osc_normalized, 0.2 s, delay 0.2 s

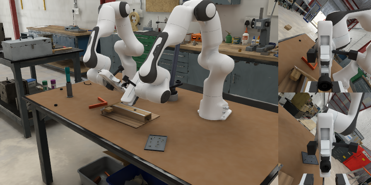R 479 14 230, 0 100 0, 71 0 71, 34. L 481 63 231, 0 -100 0, -71 0 71, 21. Camera 1456 1134 686, -67 -67 -33, -70 71 -1

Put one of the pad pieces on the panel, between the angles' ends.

[0.006, 0.031, 0.000, 0.000, 0.000, 0.000, 0.15, 0.000, 0.000, 0.000, 0.000, 0.000, 0.000, 0.64]
